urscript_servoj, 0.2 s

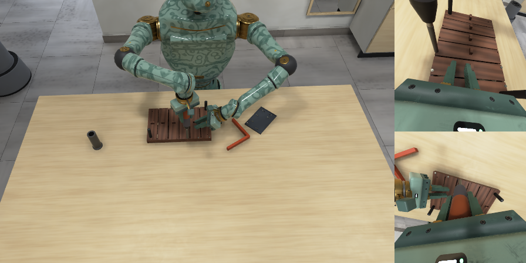R joints 119 17 -95 78 -114 112 -5, 578 -64 187, 0 0 -100, 50 -87 0, 34. L joints 108 30 -117 97 -40 30 -82, 516 -15 51, -6 -80 -60, -100 8 0, 20. Torso joints 191. Base. Camera 1361 -21 1190, -58 0 -82, 2 100 -1
servoj([2.0827, 0.2916, -1.6514, 1.3694, -1.9845, 1.9631, -0.0933]) # right
rq_move(176) # right
servoj([1.8779, 0.5257, -2.0462, 1.6880, -0.7006, 0.5272, -1.4276]) # left
rq_move(208) # left
set_torso([0.191])
set_base([0.000, 0.000, 0.0000])

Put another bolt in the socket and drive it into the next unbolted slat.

servoj([2.0841, 0.2887, -1.6545, 1.3673, -1.9864, 1.9634, -0.0934]) # right
rq_move(255) # right
servoj([1.8782, 0.5252, -2.0457, 1.6867, -0.7004, 0.5286, -1.4279]) # left
set_base([0.000, 0.000, -0.0002])
